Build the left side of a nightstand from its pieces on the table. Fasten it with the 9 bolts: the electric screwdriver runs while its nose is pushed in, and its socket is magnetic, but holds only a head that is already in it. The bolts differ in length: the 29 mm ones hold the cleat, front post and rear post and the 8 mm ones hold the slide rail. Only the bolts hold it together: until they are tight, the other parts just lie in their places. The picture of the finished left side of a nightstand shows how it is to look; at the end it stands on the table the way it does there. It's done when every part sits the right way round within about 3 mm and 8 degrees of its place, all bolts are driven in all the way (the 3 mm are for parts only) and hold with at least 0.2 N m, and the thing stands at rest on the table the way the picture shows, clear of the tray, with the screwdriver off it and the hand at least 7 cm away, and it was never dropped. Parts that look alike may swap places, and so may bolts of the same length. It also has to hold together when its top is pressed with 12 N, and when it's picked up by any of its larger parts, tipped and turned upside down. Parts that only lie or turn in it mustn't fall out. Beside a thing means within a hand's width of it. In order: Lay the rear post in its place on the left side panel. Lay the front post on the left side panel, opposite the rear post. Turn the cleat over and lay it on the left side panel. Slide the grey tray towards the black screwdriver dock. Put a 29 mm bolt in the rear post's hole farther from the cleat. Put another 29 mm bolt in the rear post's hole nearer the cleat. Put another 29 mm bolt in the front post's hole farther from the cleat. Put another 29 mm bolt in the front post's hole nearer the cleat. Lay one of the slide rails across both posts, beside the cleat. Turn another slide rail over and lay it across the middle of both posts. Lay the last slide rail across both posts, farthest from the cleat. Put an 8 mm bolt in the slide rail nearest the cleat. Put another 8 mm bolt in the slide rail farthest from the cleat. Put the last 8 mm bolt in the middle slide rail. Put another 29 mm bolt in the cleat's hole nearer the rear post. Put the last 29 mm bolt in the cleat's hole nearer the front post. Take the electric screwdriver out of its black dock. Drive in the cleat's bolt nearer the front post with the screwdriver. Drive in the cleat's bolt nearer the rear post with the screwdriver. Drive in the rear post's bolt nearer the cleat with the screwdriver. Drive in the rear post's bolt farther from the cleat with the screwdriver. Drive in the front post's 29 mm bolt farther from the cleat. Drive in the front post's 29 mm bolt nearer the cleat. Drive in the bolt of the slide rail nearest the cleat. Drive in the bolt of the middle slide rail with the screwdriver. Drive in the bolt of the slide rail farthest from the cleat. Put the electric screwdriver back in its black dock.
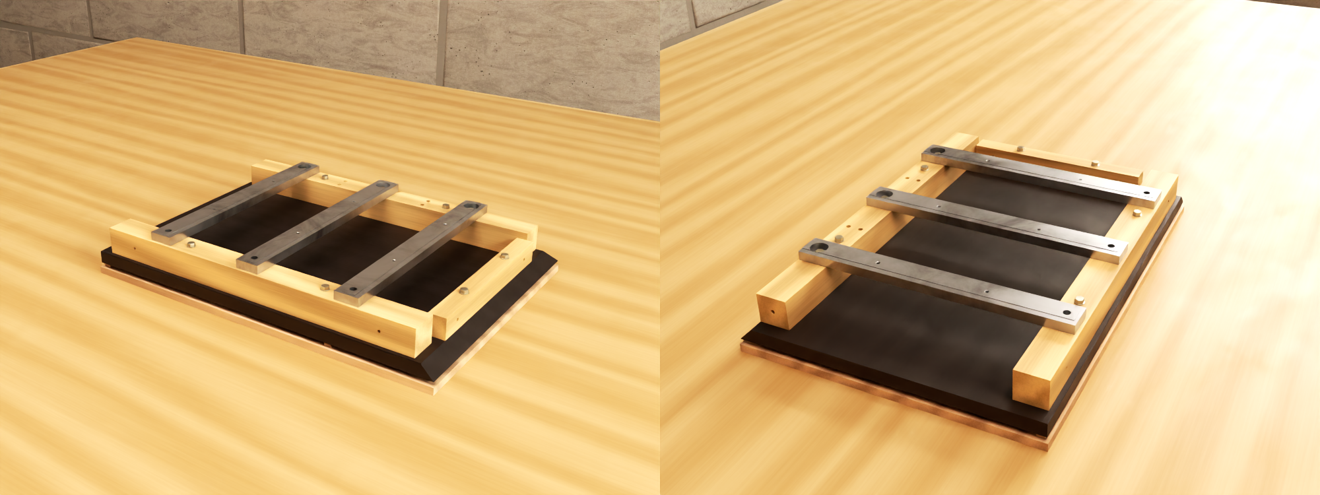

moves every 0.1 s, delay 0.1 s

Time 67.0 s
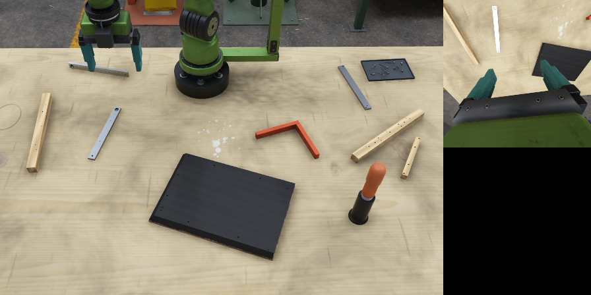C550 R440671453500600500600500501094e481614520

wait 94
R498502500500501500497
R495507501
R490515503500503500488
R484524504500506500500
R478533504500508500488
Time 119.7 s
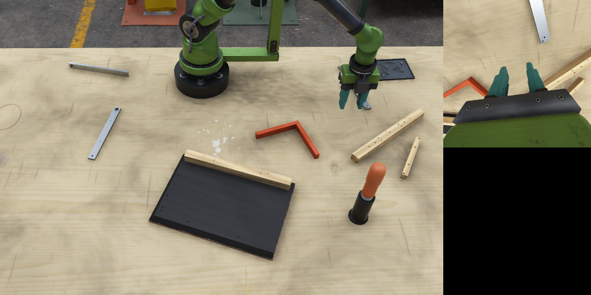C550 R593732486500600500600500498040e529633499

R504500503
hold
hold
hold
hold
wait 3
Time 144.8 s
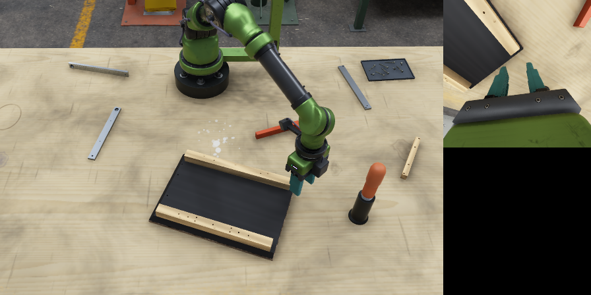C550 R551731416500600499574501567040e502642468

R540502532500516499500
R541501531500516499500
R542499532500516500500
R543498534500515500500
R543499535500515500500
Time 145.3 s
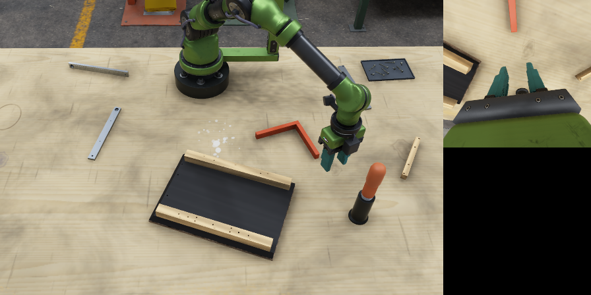C550 R573731433500600499590501543040e514641474

R542501534500515499500
R538502528500514499500
R532501522500512500500
R523500516500508500500
R515500510500505499500
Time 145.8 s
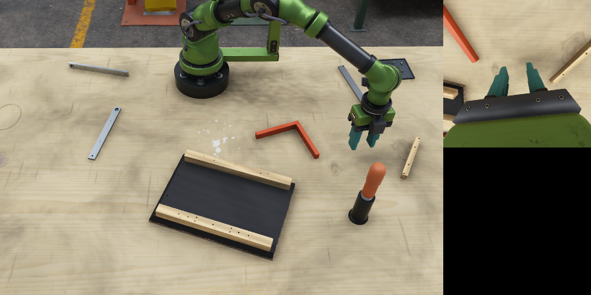C550 R593731449499600499598501518040e529645482

R507500505
hold
hold
hold
hold
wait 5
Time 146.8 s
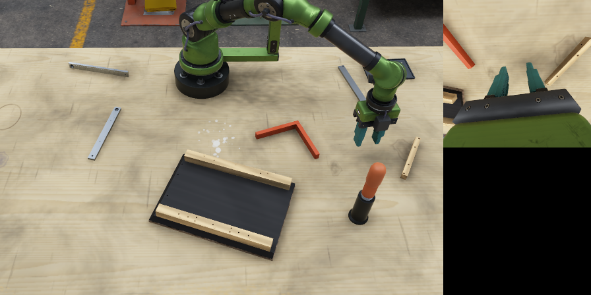C550 R595731450500600499599500516040e530645482

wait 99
R501500500
R505501499500503500500
R510503498501507498496
R521505496501513496500
R533507494500519494492
R540508497499523492500
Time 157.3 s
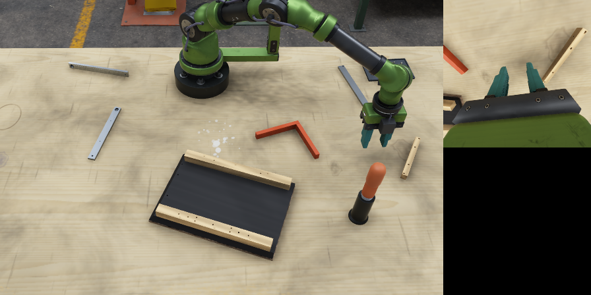C550 R604733449505600500600495498031e535652482

R542508498498526491496
R542508498498526492500
R540509498498524492500
R531507498497518494500
R521504497498512496500
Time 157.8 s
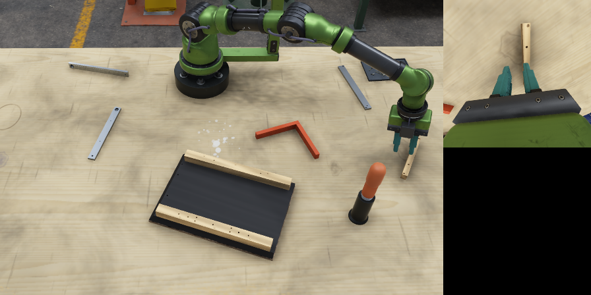C550 R623737448516598493590483460027e544663485

R511502497499506497500
R504501499499502498503
R501500500
R501499500500500500500
R500500500
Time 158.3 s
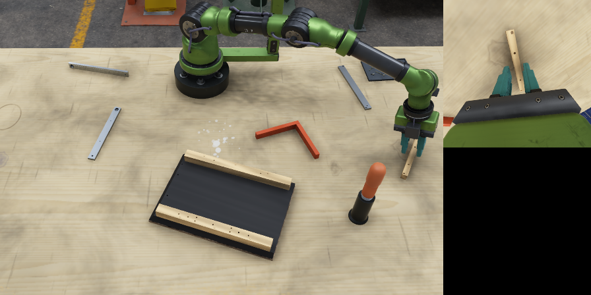C550 R627738447518598490586479453027e547668487

R500500500500500500496
hold
R500500500
hold
hold
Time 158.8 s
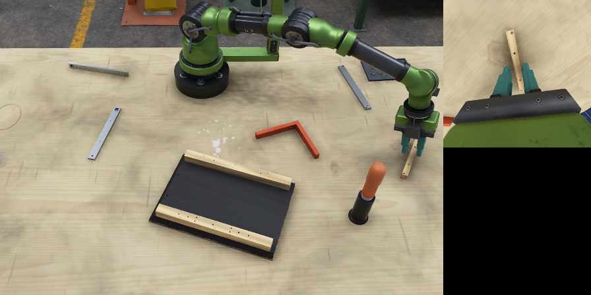C550 R627738447518598490586479453026e547668487

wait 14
R501504499
R501508499
R501510499
R501509498
R501506499
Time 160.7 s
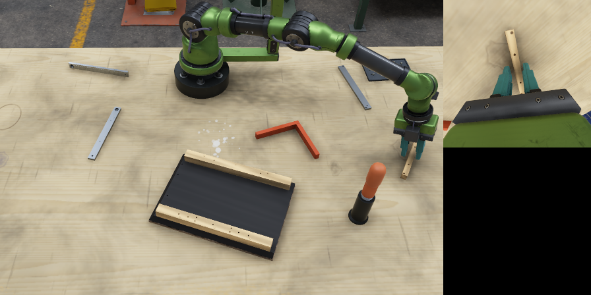C550 R627742447518598490586479453026e548671486

hold
R500500500
R500500500500500500474
hold
hold
hold
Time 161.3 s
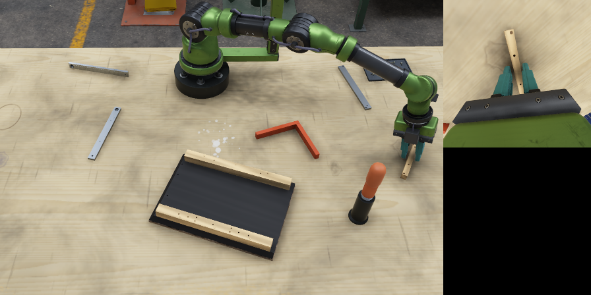C550 R627742447518598490586479453014e548671486

hold
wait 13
R499499500
R498497501500499501500
R495494504500495501500
R491491510501489502500
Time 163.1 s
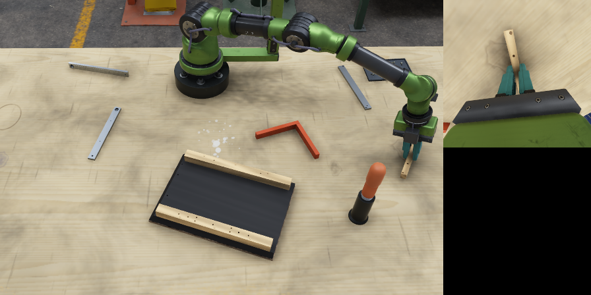C550 R627741447518598490587480454013e548669486

R484492517502481505500
R477495524502473507500
R472498529502468508500e484473497
R469499530501466509500
R471501528500468509500
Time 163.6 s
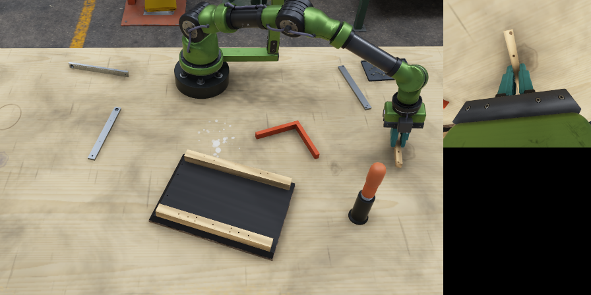C550 R616738458510599499599490496013e540655485

R477504523500473508500
R484506515500481506500
R491508510500489503500
R496507505500495501500
R499505502500498501500
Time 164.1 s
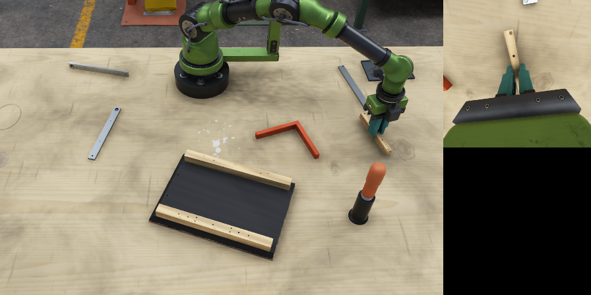C550 R607741467501600500595499531013e538651487

R500503500501499497500
R499502499503500490500
R497501499506501484500
R497500499507500480500
R497501500508500479500
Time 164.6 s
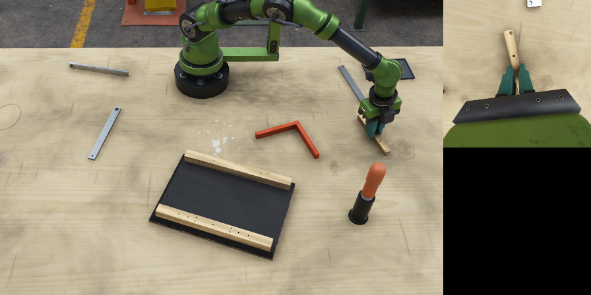C550 R606742467517598506593482533013e529646480

R497501500508500479500
R497501500508500479500
R497501500508500479500
R497502500507500481500
R497502500507500483500
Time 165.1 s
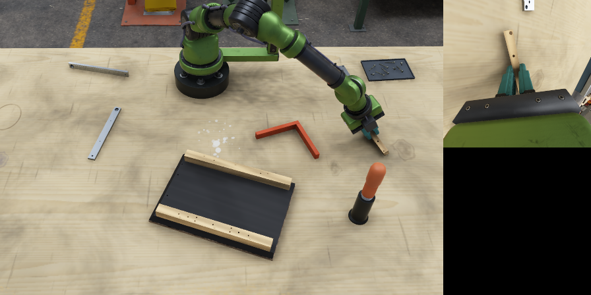C550 R605742467554582519577443527013e509651464

R494501499505500487500
R490500498
R487500496501500499514
R487500494500499500509
R486501494
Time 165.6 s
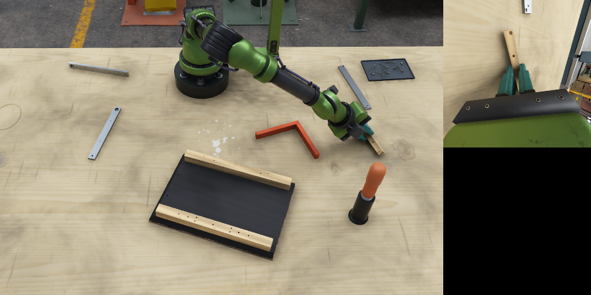C550 R601742466566572523568430523013e499657458

R486501495
R485501495
R484502495
R484502495
R484502495
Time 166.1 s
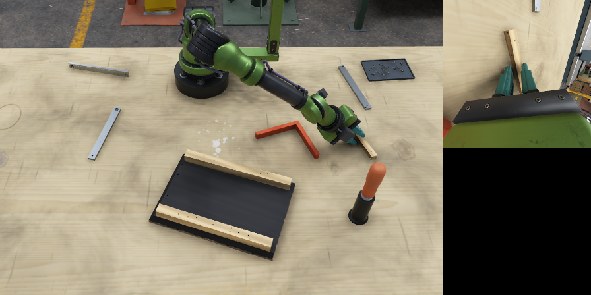C550 R593741463566572523567430524021e492657456

R488501495
R493498497
R496494498499499503500e499493503
R496488498498497505500
R494487495496492509504
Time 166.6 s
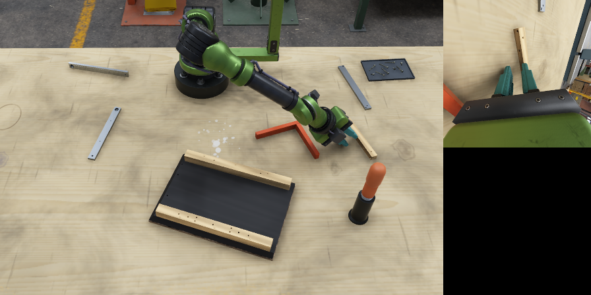C550 R588740461564573524568432525022e487654457

R490487491494487513500
R486490487491483517509
R482493482488480521500
R481495480485478522504
R481495479483478521500
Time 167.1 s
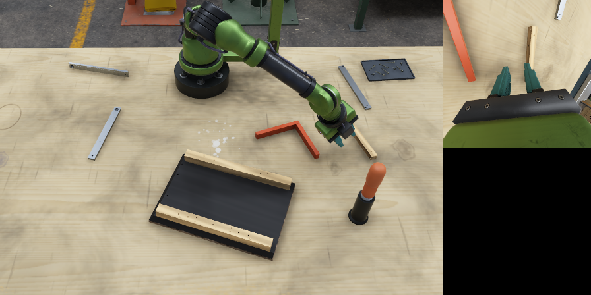C550 R581734455533591524573459555035e499645465

R482495479483479518504
R485495481484482515500
R489496485487486511500
R493497490491490507500
R496498494494494504500
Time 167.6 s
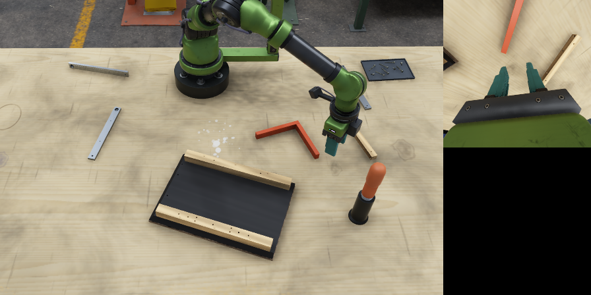C550 R573732445502600503557496582039e508641471

hold
hold
hold
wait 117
R501501501500501500500
R505502504500504500500
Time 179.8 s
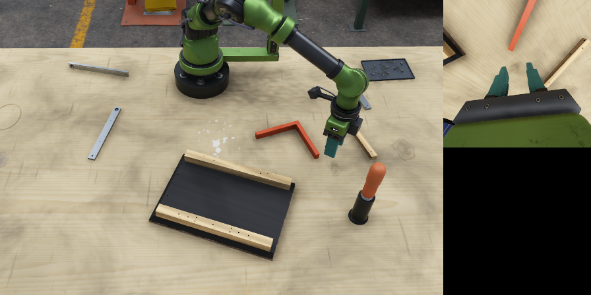C550 R573732444500600500554500584039e508640472

R511503510500509500503
R521504517500516500500
R527507523500521500496
R531509527500524499500
R532510527500526499491e525510507
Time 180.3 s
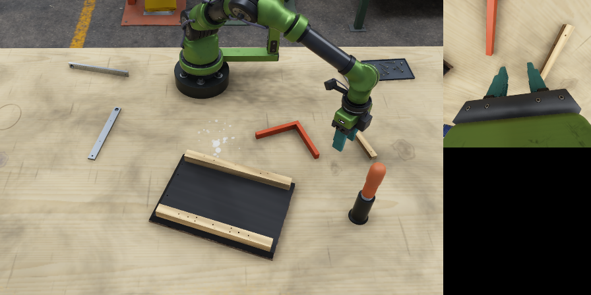C550 R584735454500600500577500564036e518642475

R531511525500525500500
R527510521500522500500
R519506515500516499500
R512503509500510499500
R505501504
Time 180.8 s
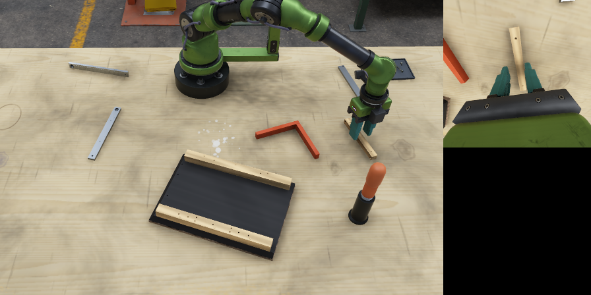C550 R596739464500600500594500534033e528647479

R501500501500501500500
hold
R500500500
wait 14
R500502500
R500506500
R500509500
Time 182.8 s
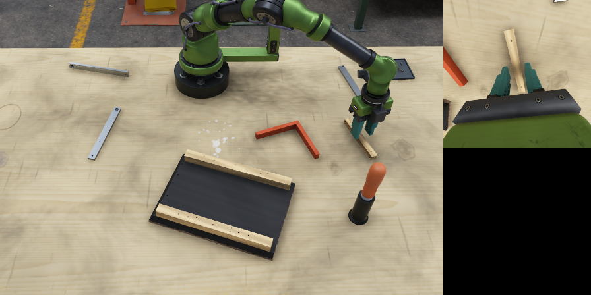C550 R596739464500600500594500533033e528647479

R500510499
R500508499
hold
hold
R500500500500500500467
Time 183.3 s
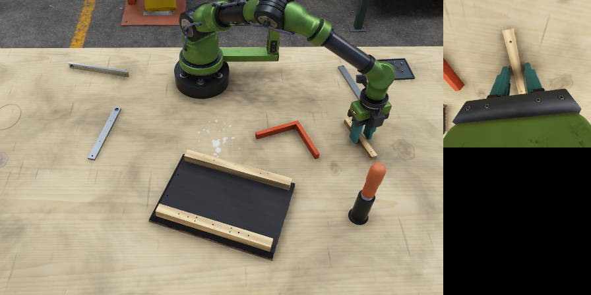C550 R596743464500600500594500533033e529649478

hold
hold
hold
hold
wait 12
R500500500501500498500
